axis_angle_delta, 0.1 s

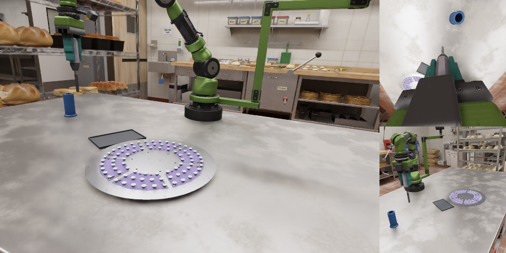R 340 -371 236, 0 0 -100, -95 -32 0, 30. Camera 933 319 263, -88 -36 -30, -39 92 5

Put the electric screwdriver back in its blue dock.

position: -2.2 -4.7 0.6; rotation: 0.00 0.00 -1.00 4.0; gripper: 0.1
